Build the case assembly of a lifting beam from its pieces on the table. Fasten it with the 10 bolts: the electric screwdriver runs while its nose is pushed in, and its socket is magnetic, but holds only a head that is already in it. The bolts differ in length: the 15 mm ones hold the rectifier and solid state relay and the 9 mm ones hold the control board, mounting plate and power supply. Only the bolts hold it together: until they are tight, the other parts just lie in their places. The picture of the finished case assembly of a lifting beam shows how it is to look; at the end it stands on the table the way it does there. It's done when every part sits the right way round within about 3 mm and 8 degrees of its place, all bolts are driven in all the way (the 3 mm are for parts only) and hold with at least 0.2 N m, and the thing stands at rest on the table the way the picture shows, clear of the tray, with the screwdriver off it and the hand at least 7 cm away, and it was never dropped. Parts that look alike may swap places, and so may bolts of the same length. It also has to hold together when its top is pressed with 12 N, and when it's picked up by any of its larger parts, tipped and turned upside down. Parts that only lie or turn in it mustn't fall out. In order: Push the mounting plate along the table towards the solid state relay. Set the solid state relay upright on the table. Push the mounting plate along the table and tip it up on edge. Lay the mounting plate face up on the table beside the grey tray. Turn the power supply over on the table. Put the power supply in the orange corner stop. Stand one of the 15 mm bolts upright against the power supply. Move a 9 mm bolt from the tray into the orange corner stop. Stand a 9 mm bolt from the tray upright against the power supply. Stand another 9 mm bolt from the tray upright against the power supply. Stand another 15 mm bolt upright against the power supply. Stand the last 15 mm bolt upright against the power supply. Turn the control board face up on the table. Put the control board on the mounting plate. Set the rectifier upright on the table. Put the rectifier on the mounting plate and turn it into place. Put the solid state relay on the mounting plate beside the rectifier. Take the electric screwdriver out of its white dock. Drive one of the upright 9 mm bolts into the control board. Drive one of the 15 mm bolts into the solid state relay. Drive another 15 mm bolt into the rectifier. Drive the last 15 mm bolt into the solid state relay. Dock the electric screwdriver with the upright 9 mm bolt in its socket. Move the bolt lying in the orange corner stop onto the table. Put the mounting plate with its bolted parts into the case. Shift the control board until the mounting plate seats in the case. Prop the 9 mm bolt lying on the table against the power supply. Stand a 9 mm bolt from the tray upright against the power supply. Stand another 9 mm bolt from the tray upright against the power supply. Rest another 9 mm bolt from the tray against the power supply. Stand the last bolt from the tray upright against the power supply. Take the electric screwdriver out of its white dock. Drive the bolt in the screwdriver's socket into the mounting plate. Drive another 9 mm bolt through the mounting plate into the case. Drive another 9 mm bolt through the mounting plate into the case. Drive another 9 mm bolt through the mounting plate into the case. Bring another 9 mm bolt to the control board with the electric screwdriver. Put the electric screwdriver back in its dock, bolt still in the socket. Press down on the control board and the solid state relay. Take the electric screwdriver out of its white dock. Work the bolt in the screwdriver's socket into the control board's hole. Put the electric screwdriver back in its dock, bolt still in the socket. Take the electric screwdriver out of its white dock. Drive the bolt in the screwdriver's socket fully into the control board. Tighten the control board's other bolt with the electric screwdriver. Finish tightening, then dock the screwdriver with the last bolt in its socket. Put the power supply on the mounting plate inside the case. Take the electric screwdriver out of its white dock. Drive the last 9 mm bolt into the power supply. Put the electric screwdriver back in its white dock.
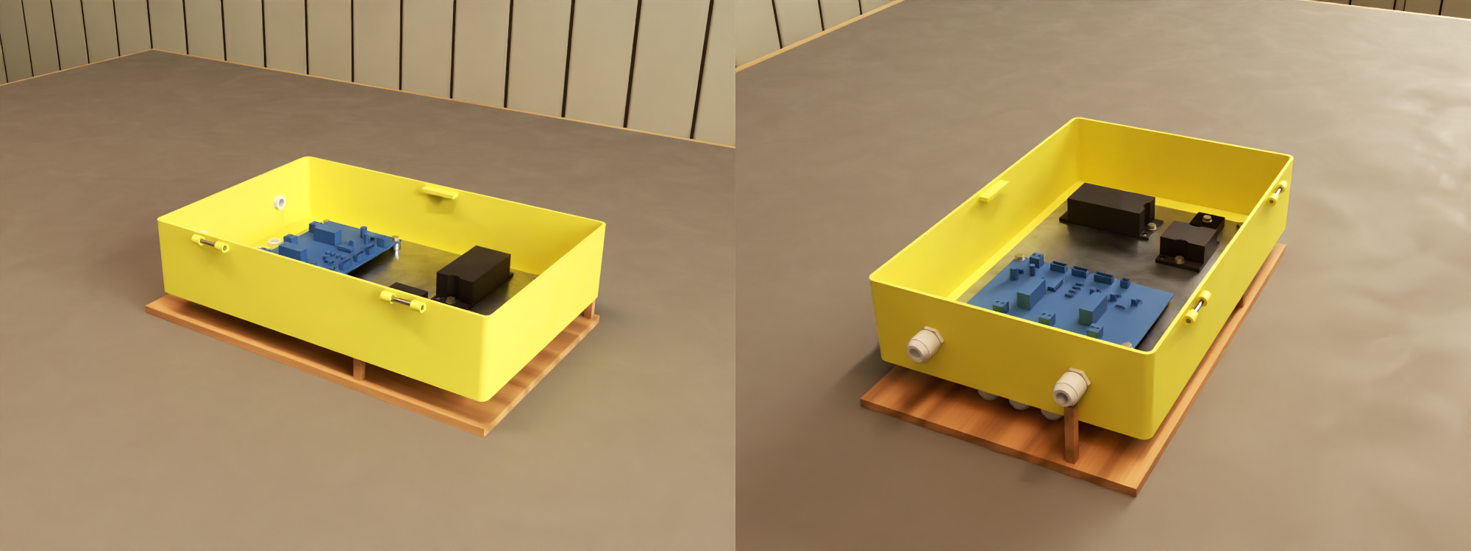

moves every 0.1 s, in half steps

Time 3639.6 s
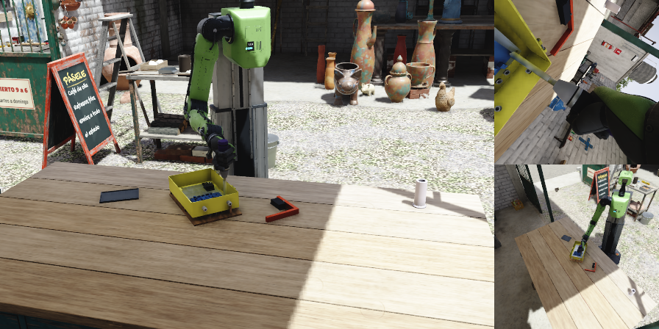C521 R469655653464511407593510465000t535564602i519536571m505535570r491530565e442639775

hold
hold
hold
hold
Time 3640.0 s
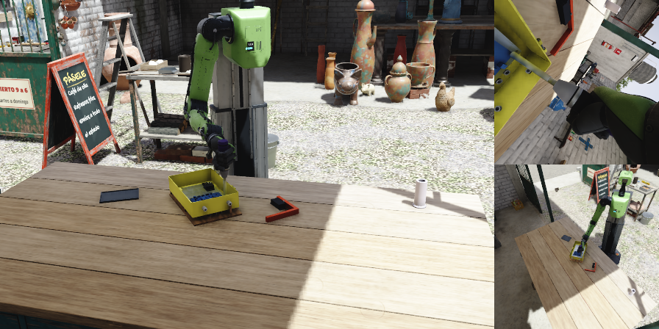C521 R469655653464511407593510465000t535564602i520536571m505535570r491530565e442639775

Rt498507496r499511490
hold
Rt498508495m500508487
hold
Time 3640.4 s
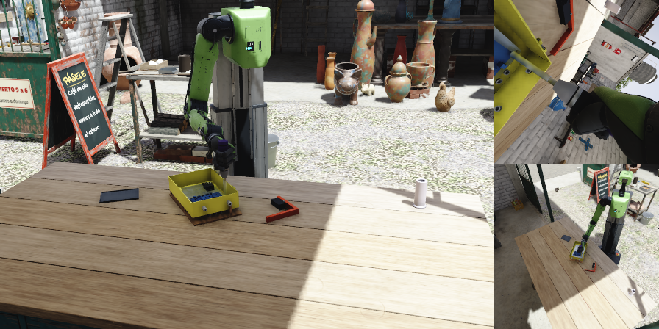C521 R469655653464511407593510465000t535564602i520536571m505535570r491530566e442639775

hold
hold
hold
Rr499511489
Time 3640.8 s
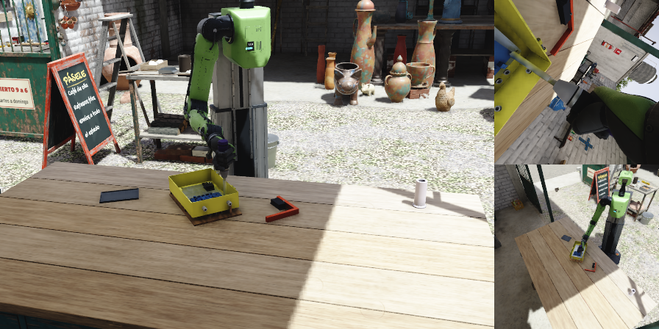C521 R469655653464511407593510465000t535565602i520536571m505535570r491530566e442639775

Ri503509484
Rt497509494
hold
Rt497507496
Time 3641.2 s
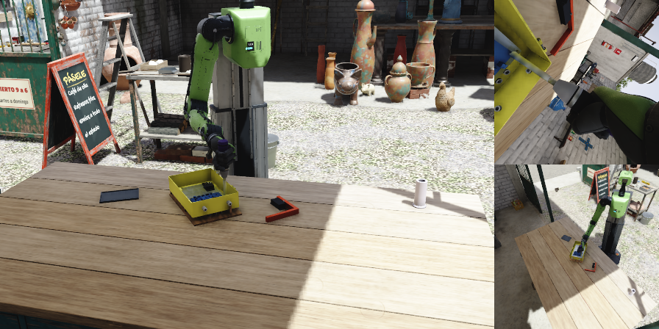C521 R469655653464511407593510465000t535565602i520536571m505535570r491530566e442639775

Rt499502499
Rt499501499
Rt499501499
Ri502509484
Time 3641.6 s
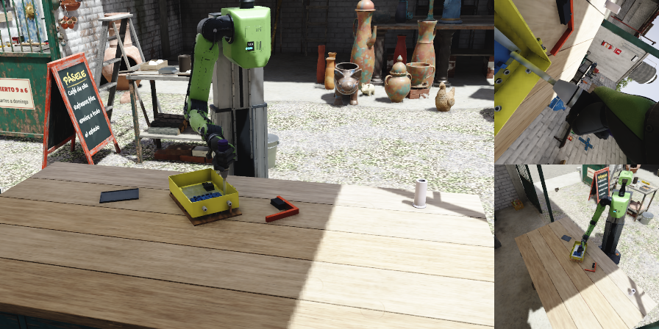C521 R469655653464511407593510465000t535563603i520536571m505534570r491530566e442639775

hold
R499498498499500503500
R498498496
R498498496i501509484
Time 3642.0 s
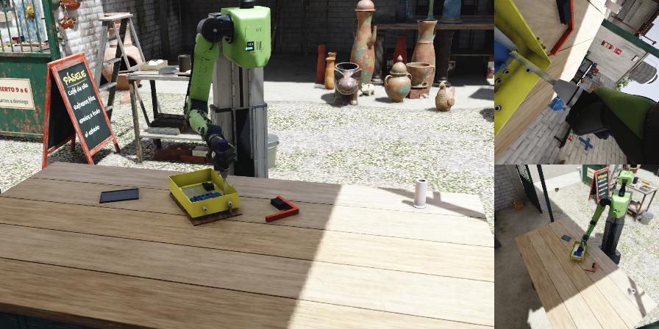C521 R469655653464511407593510465000t536563603i520536571m506535570r491530566e442639775

hold
Rt499503499
R499498498t498504498
hold
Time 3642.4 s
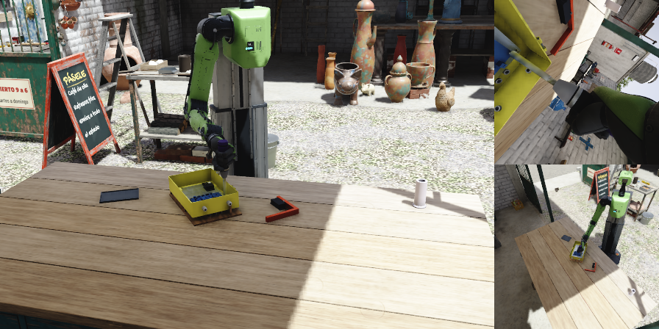C521 R469655653464511408593510465000t535563603i520536571m505535570r491530566e442639774

Rt498505498
hold
Rt498506497
hold
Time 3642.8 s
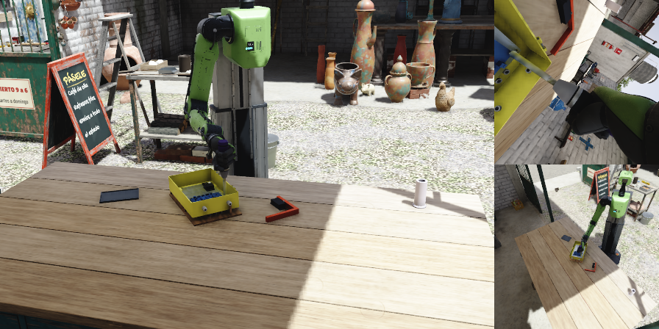C521 R469655653464511408593510465000t535563603i520536571m505535570r491530566e442639774

hold
Rt498507496
hold
Rt497507495
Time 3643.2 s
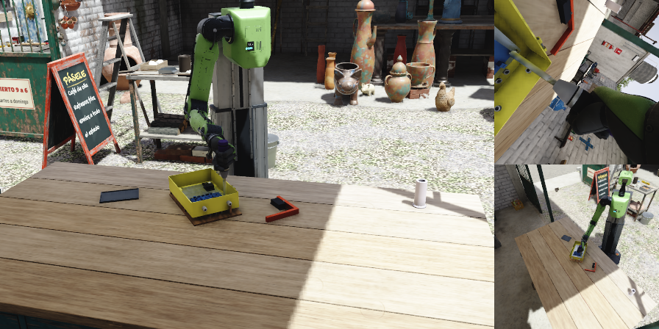C521 R469655653464511408593510465000t535564603i520536571m505535570r491530565e442639774

hold
Rt497507495
Rt498507495
hold
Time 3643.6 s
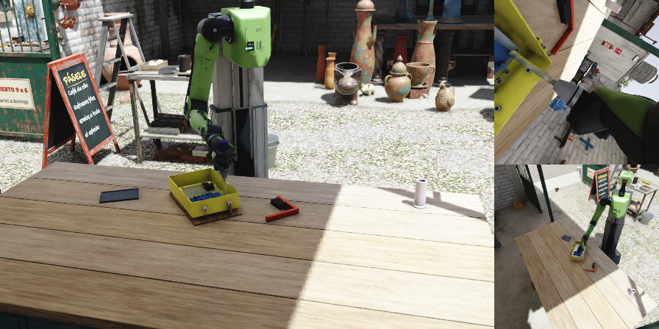C521 R469655653464511408593510465000t535564602i520536571m505535570r491530565e442639774

Rt498507496
hold
Rt498508496
hold
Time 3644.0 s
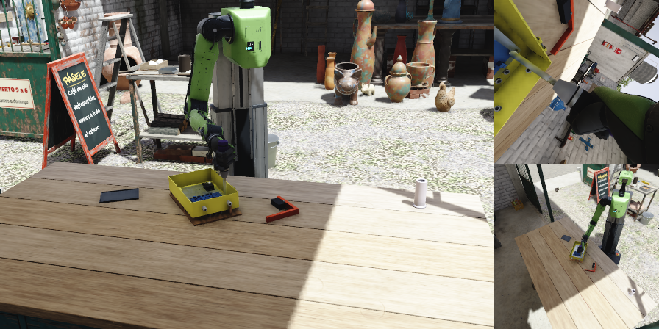C521 R469655653464511408593510465000t535564602i520536571m505535570r491530565e442639774

hold
hold
Rt497509494
hold
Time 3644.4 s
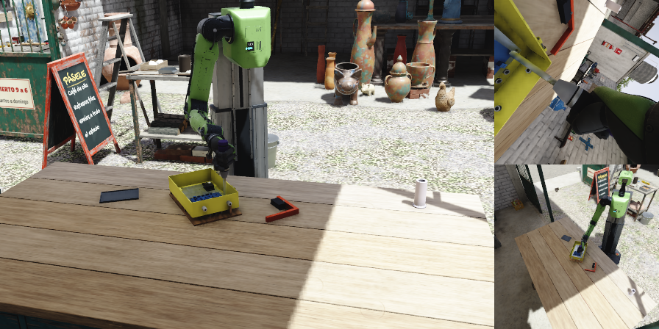C521 R469655653464511408593510465000t535564603i520536571m505535570r491530565e442639774

hold
hold
Rt497509494r498511489
hold
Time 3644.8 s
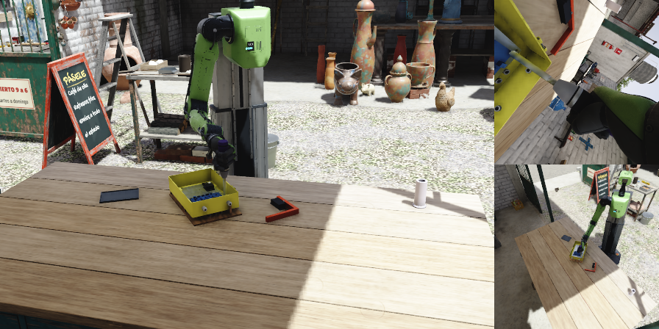C521 R469655653464511407593510465000t534565602i519536571m505535570r491530565e442639774

Rt498509493
Rr499511489
hold
hold
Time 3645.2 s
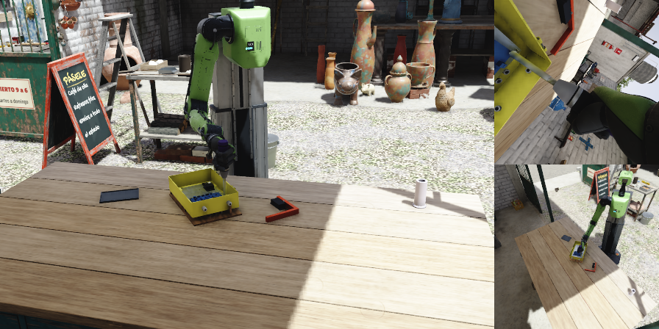C521 R469655653464511407593510465000t535565601i519536571m505535570r491530565e442639774

Ri502509483
hold
R498498496
hold
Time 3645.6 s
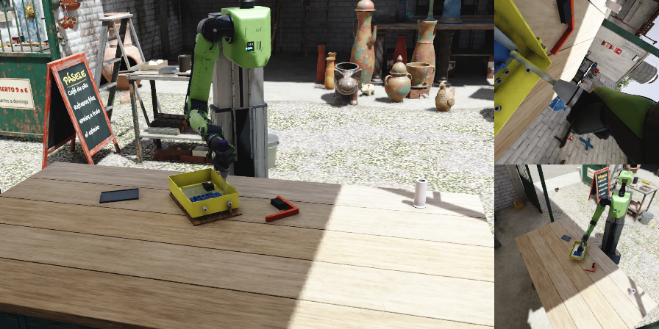C521 R469655652464511408593510465000t535565601i520536571m505535570r491530565e442639774

R497498495t497509495
hold
hold
hold
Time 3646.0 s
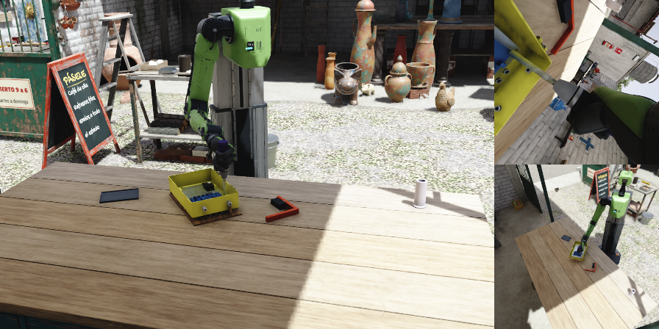C521 R469655652463512408593510464000t534565602i520536571m505535570r491530565e442639774

hold
hold
Rt498510493i503509483
hold
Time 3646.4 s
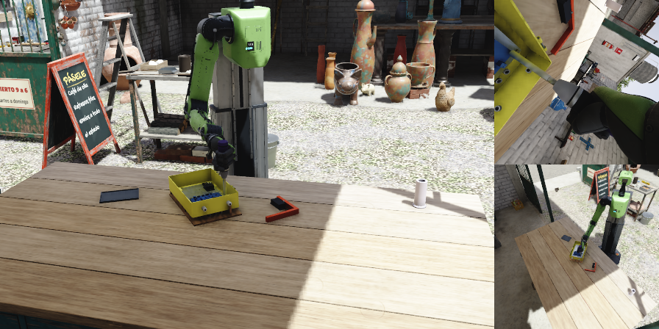C521 R469655652463512408593510465000t535565602i520536571m505535570r491530565e442639774

hold
hold
Rt498510493r500511489
hold
